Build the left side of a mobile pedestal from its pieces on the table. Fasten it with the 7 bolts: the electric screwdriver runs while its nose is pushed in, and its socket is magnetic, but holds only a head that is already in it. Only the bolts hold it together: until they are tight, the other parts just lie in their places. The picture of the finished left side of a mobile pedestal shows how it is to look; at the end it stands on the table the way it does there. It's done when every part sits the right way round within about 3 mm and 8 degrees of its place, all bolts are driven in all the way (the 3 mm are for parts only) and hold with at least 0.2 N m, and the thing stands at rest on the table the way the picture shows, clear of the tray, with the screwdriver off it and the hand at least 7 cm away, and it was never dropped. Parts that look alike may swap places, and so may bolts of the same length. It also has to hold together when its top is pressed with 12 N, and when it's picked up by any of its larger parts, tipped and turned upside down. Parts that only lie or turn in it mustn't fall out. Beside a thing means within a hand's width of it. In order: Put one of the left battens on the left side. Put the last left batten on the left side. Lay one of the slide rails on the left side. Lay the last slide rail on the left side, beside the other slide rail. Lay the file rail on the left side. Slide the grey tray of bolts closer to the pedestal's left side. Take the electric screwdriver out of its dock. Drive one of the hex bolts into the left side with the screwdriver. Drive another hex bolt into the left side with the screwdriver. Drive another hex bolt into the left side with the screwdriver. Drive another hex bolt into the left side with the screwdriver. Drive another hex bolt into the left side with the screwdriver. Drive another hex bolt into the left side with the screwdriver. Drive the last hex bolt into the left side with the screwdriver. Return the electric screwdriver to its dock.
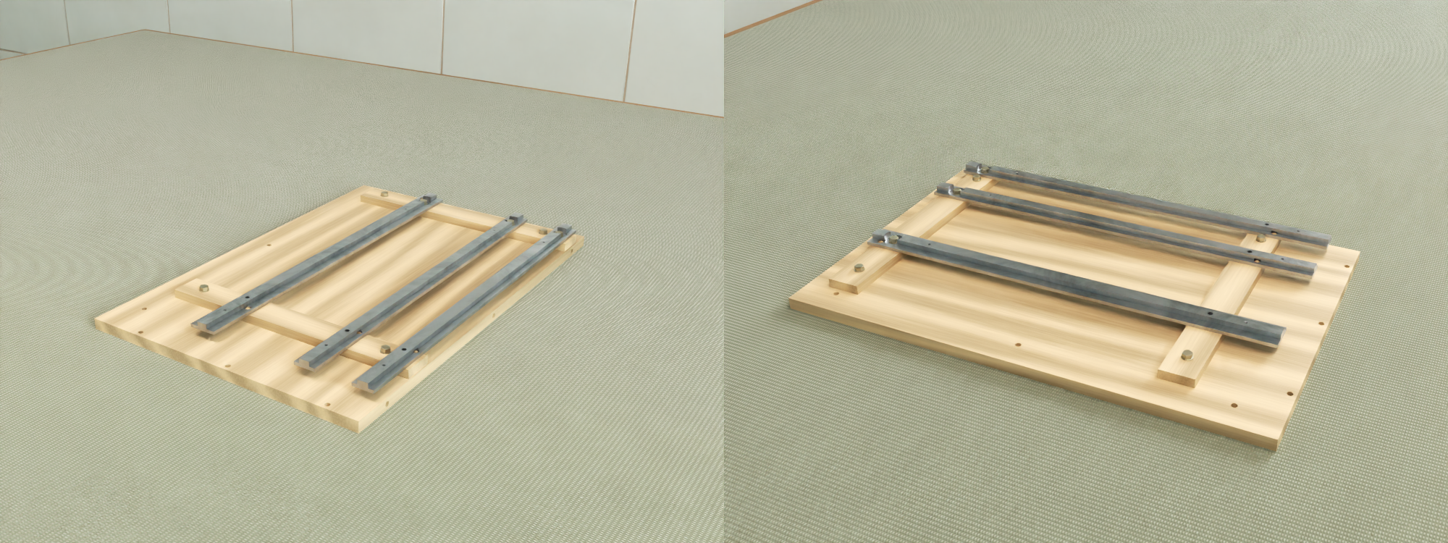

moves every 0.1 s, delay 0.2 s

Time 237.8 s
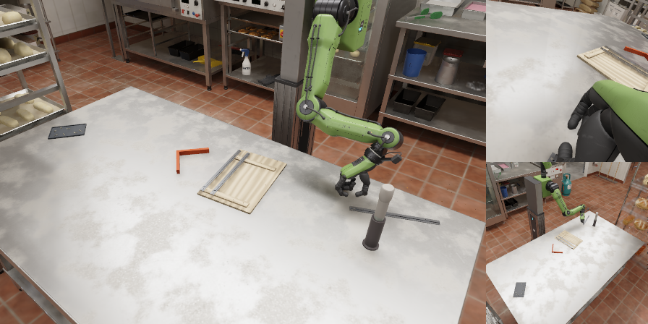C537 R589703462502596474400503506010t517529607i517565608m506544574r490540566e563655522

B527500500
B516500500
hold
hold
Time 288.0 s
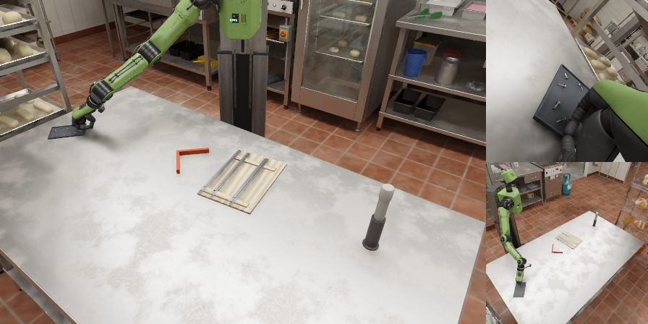C537 R319716595489598514402492483000t517538606i519552607m507545563r490543556e391649650

R501502500
R503502499500501500500
R506502497500501499500
R509502495500502499500
R511502493499502499500
R514502492498502499500t501508495
R518503490498502498500t501506496
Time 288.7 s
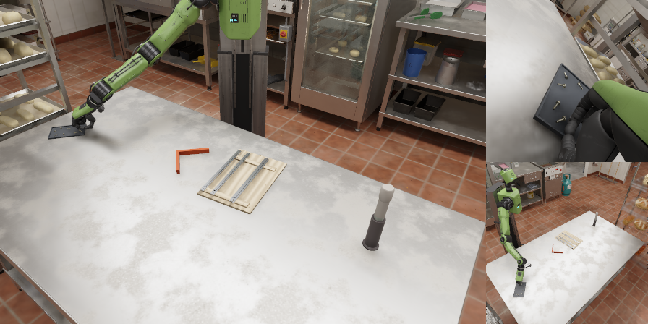C537 R320715594491599513401493486000t517540605i519554608m507545563r490543556e391649650

R521504489498503498500t502506496
R523503488497504497500t501504498
R501499500500500500500
R492498504
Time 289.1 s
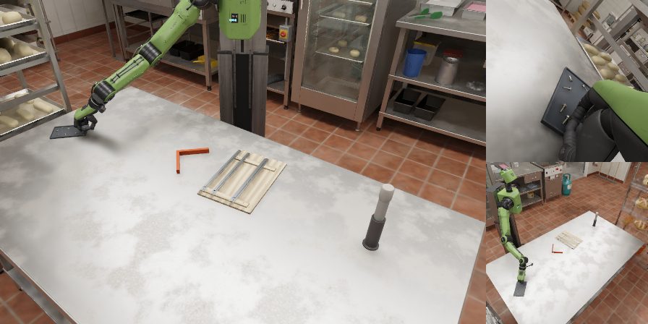C537 R325715590494599510401495490000t518544603i519555608m507545563r490543556e393651649

Rt501507497i502491495
R500501501i502491495
Rt501508496
R500500502
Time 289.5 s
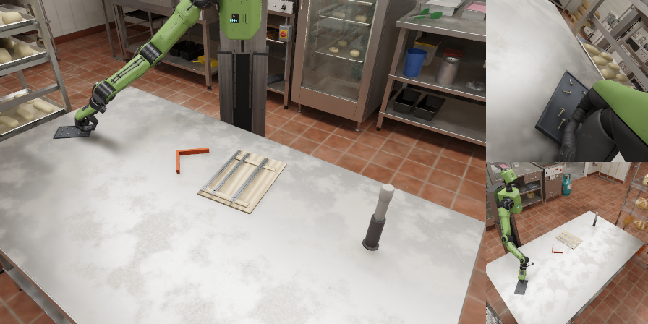C537 R324715590493599510401494489000t518542604i519550607m507545563r490543556e392650649

Rt501509495i502491494
Rt500505497i501494496m500500502r500499501
R500500500t500497500i500504499m500500504r500499505
Rt500490502i499512501m500500506r500498509
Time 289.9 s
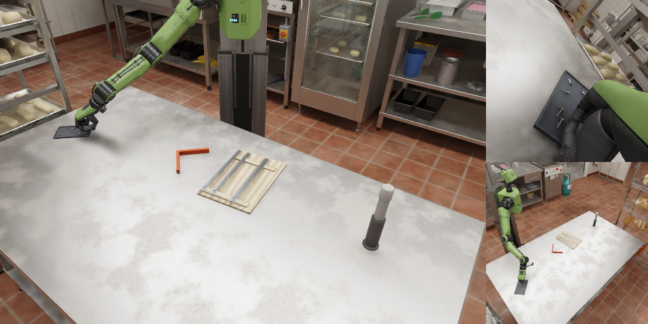C537 R324715590493599510401494489000t518542605i519550607m507545563r490543556e392650649

Rt499488503i498513501m499499509
R501499499t500488504r500499505
R502500499t499488504m500499505
Rt499488503
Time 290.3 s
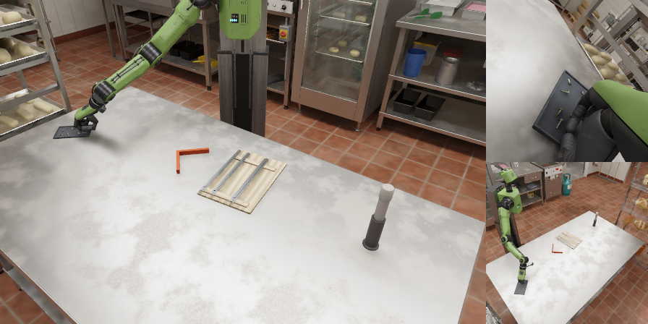C537 R324715591493599510401494489000t518538604i518562608m506544571r490541565e392650649

Rt499488503
Rt499489503
hold
Rt501499501
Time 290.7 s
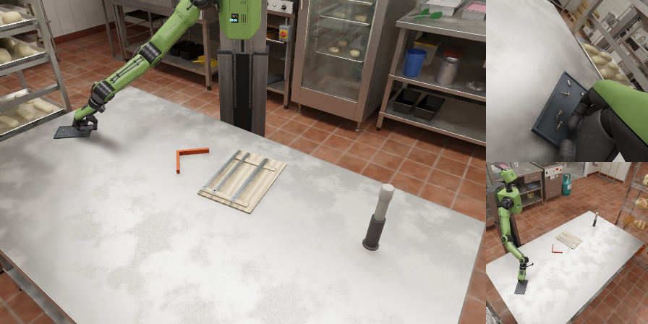C537 R324715590493599510401494489010t517528606i518564608m507543574r490540566e392650649

Rt501505499
hold
Rt500504499
R500500501t500503499
